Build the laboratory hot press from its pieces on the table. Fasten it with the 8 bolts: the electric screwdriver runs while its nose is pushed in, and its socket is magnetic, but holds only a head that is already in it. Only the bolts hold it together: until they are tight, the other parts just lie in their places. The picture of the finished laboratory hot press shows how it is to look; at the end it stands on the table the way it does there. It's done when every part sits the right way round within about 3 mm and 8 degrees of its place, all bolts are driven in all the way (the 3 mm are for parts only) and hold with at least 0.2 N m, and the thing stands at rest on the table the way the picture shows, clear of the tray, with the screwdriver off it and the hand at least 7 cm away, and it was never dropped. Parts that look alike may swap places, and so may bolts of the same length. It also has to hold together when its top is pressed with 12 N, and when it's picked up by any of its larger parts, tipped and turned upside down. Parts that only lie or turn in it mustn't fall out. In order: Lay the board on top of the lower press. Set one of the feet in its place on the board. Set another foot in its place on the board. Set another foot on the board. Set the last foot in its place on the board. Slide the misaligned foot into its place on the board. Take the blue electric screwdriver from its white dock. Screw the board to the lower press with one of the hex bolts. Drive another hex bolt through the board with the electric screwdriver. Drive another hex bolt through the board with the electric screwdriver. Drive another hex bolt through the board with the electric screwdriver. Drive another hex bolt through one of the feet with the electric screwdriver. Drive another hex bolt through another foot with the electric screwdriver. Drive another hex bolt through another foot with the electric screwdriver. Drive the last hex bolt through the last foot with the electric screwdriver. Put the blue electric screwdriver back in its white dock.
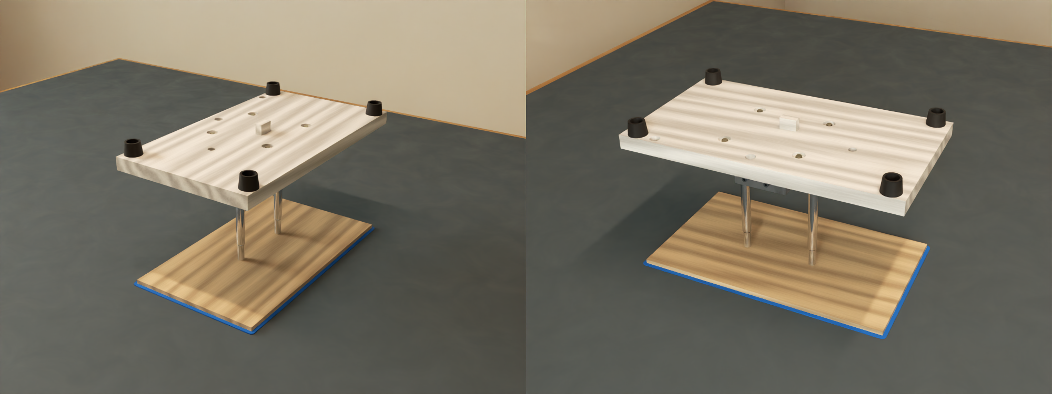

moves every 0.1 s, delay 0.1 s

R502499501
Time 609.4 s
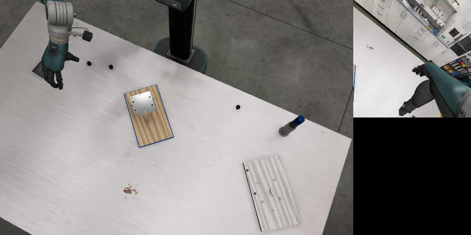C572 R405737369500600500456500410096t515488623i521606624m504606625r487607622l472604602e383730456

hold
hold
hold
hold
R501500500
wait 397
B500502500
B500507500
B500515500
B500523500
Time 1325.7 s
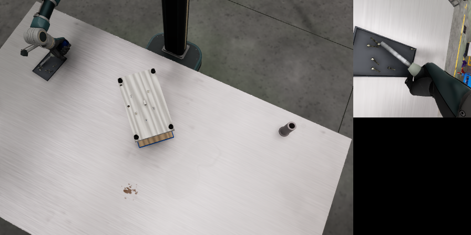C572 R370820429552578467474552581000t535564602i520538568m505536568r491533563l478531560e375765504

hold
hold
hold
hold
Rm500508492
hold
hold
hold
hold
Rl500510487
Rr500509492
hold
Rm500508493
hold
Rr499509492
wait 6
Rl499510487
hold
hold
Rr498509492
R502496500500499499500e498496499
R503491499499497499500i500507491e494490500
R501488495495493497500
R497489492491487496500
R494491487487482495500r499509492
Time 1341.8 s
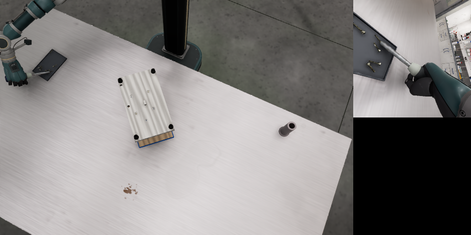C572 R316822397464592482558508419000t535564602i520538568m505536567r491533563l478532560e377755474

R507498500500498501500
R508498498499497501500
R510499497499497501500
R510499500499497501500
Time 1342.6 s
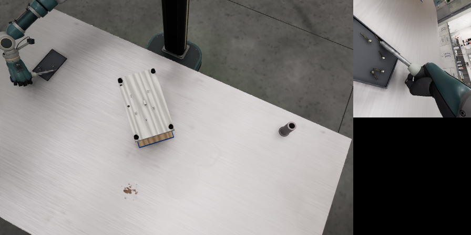C572 R322822398465591480563508423000t535564602i520538568m505536568r491533563l478531560e377760481

R508499512i500507489
R509499512
R508499512e497503519
R508499511
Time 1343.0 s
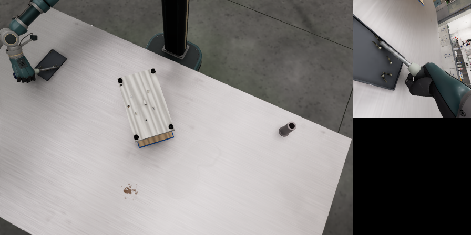C572 R325822403465591480563508423000t535564602i520538568m505536568r490533563l478531560e376762490

R507499511
R508499511r499509492
R508499511
R508499510
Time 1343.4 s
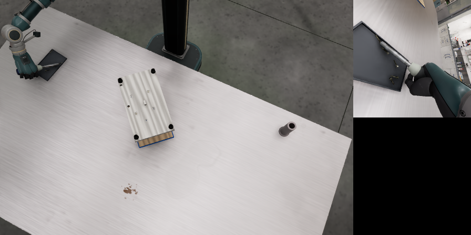C572 R328822407465591480563508423000t535564602i520538568m505536568r490533563l478531560e375763498

R506499508
R505499506
R504499504
R503499503l500510487
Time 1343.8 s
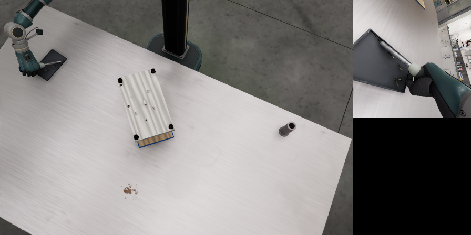C572 R329822410465591480563508423000t535564602i520538568m505536568r490533563l478531560e375764502

hold
Rr500509492
hold
hold
R502499500i501507490
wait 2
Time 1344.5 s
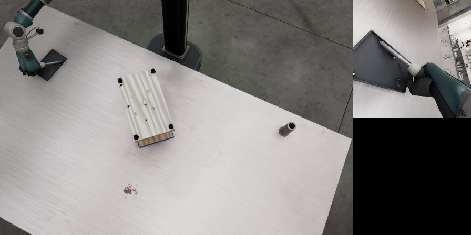C572 R330822410465591480564508423000t535564602i520538568m505536568r491533563l478531560e375764502

hold
hold
Rr499509491
hold
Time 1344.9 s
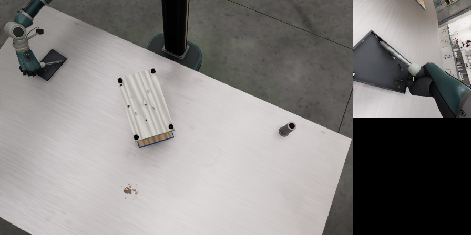C572 R330822410465591480564508423000t535564602i520538568m506536567r491533563l478531560e375764502

hold
Rr498509492
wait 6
Rr499509492
hold
hold
hold
Rl499510488
hold
hold
Rm500508492
hold
hold
hold
hold
hold
Rr500509492
hold
hold
hold
Rr499509492
hold
Rm500508493
Rl500510487
Ri500507490
R501499501
hold
R502499503r498509492
R504499504
R504500504500499501500
R504500503
R503499503
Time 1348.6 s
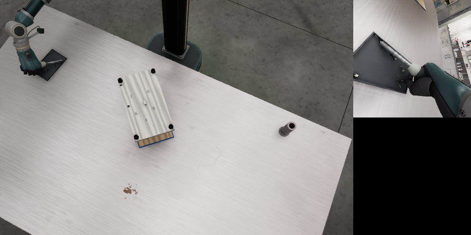C572 R331822411465591480564508424000t535564602i520538568m506536567r490533563l478531560e375764504

hold
Rr499509492
Ri501507490
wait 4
Rm499508493
hold
hold
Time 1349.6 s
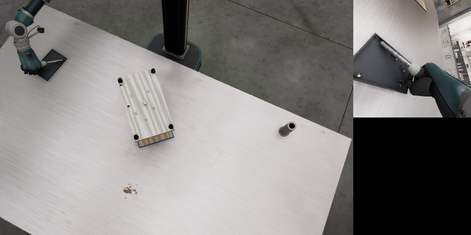C572 R331822411465591480564508424000t535564602i520538568m505536568r491533563l478531560e375764504

hold
hold
Rr500509492l500510488
hold
Rm500508493
hold
Rr499509492
hold
hold
hold
hold
hold
hold
Rm500508492
Rr498509492l499510488
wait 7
Rr499509492
hold
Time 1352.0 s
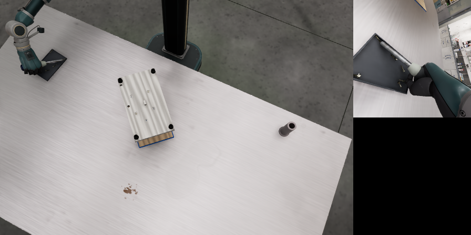C572 R331822411465591480564508424000t535564602i520538568m505536567r491533563l478531560e375764504

hold
hold
hold
Rr500509492
hold
Rl500510488
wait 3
R501500502502501502500
R500501504507504504500m500508493r499509491
R500500506510507507500
R500496507511508510500i500507489
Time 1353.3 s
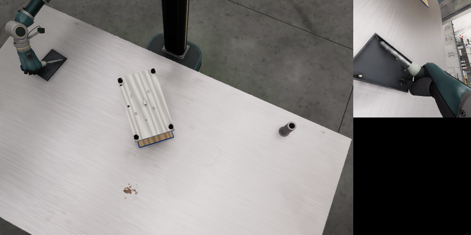C572 R330823413460591490559518421000t535564602i520538568m506536568r491533563l478531560e374762504

R500494507510508512500
R500494506510508512500r498509492
R500495506511509510500
R500497506512509508500
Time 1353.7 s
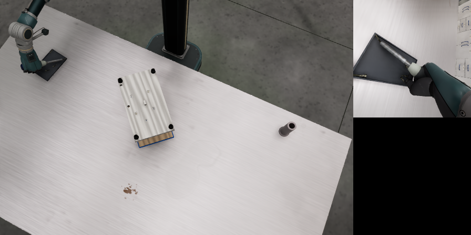C572 R328821417448585510546538420000t535564602i520538568m506536568r490533563l478531560e373760504

R500498506513509507500
R500498506514509507500
R501497505514509507500
R501498505514508507500
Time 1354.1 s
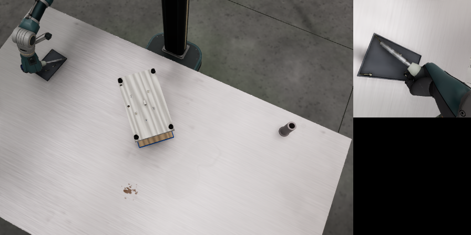C572 R327820420443575533532557424000t535564602i520538568m506536568r490533563l478531560e373759497

R501498505514508507500i501507489r499509492
R501497505514508507500
R502496505513508508500
R502496504513508509500
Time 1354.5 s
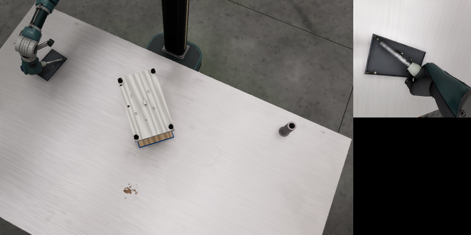C572 R327819423441562553518573434000t535564602i520538568m506536568r490533563l478532560e374759488

R502496504514507508500
R502497503515507507500
R502498502515507507500r500509492
R503497502514507507500i501507490
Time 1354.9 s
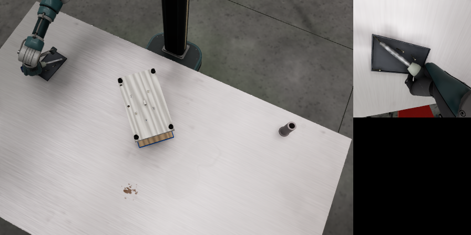C572 R327817425443543570505587450000t535564602i520538567m506536568r491533563l478532560e378758476

R503496502514507508500l500510487
R503496502514507508500
R504495502514506509500
R504494502513506510500
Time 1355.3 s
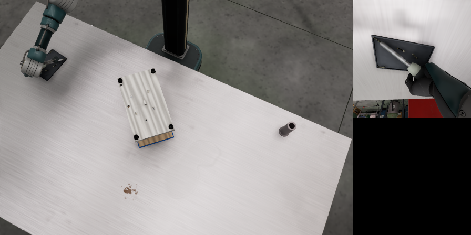C572 R327815426447522582492595469000t535564602i520538567m506536568r491533563l478532560e385757463

R504494502510505509500r499509492
R503495501
hold
R502499501500500501500
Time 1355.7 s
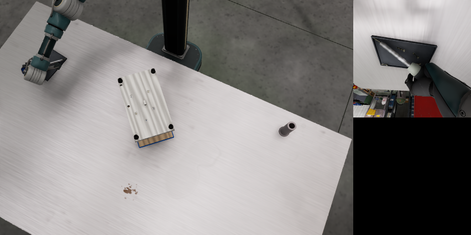C572 R328813426450511586485597479000t535564602i520538568m506536568r491533563l478532560e389755456

Rl499510488
R502499501
hold
hold
hold
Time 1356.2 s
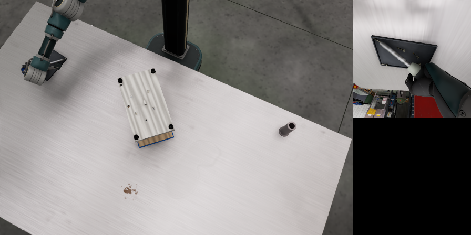C572 R328813426450510586485597479000t535564602i520538568m506536568r490533563l478532560e390755455

Ri500507490r498509492
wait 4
Rr499509492
R502498502
Rl499510487
R502497502
Ri501507490
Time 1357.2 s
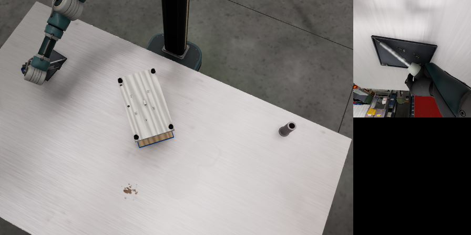C572 R328813426450510586485597479000t535564602i520538568m506536568r490533563l478532560e390755456

R502497501
R502497501
R502496501
R502496502r500509492
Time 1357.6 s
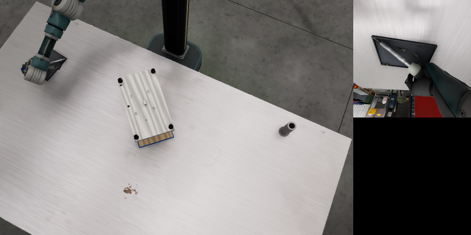C572 R328812426450510586484597479000t535564602i520538568m506536568r490533563l478531560e389755456

hold
R502497501
R502496501r499509492
R502495501
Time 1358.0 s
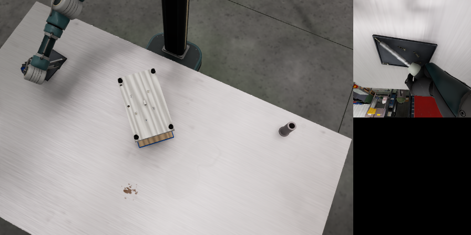C572 R328812427450510586484597479000t535564602i520538568m506536568r491533563l478531560e388755457

R501495501
R501494501499500500500l500510487
R500493500
R500492501
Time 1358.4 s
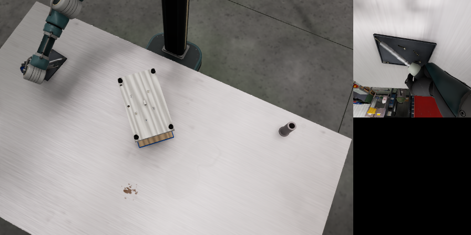C572 R328810426450510586484596479000t535564602i520538568m506536568r491533563l478531560e387755458

R500493500
R501494500
R501496500
hold
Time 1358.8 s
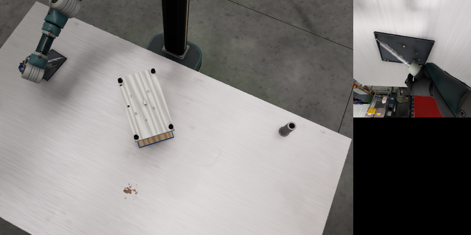C572 R327808426450510586484596479000t535564602i520538568m506536568r491533563l478532560e387754458

R502498501
Rr498509492
R502498501l499510488
hold
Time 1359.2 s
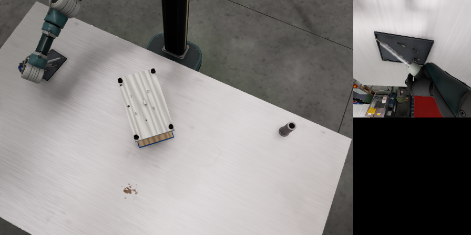C572 R327808426450510586484596479000t535564602i520538568m505536567r490533563l478531560e387754458

Rm499508492
hold
Rr499509492
hold
hold
Rm500508493
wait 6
Ri500507491
Rr500509492
hold
hold
Rr499509492
hold
hold
Rl500510488
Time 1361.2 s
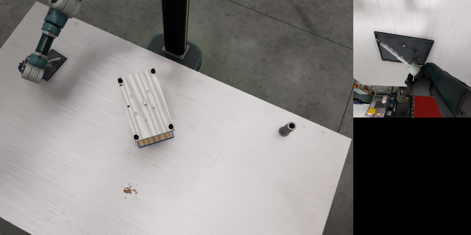C572 R327808426450510586484596479000t535564602i520538568m505536567r491533563l478532560e387754458

hold
Ri501507490
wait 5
Rm500508493
Rr498509492
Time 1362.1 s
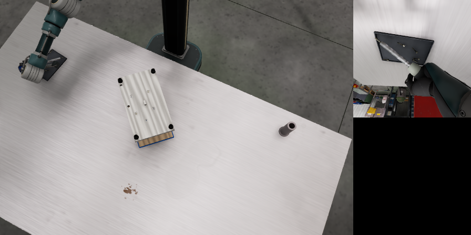C572 R327808426450510586484596479000t535564602i520538568m506536568r490533563l478532560e387754458

Ri500507490
hold
hold
Rr499509492
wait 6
Rl499510488
hold
hold
hold
Ri501507489
hold
hold
Rr500509492
hold
hold
Rr499509492
hold
hold
hold
hold
Rl499510487
hold
hold
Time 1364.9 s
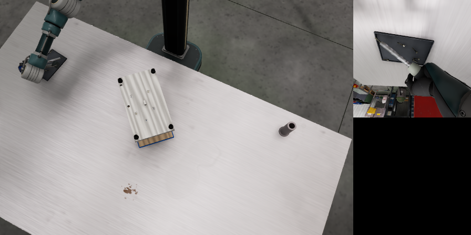C572 R327808426450510586484596479000t535564602i520538568m506536568r491533563l478531560e387754458

hold
hold
Rr498509492
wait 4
Rr499509492l500510487
hold
hold
hold
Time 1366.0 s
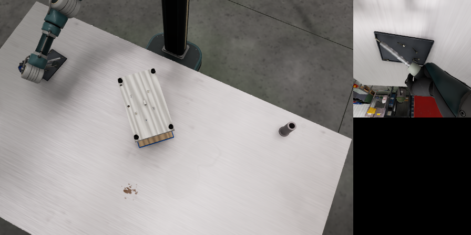C572 R327808426450510586484596479000t535564602i520538568m506536568r491533563l478531560e387754458

hold
hold
hold
hold
Rl500510488
hold
hold
hold
hold
Rl499510488
Rr500509492
hold
hold
Rr499509492
Ri500507490
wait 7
Ri501507490
Rr498509492
Rm499508492
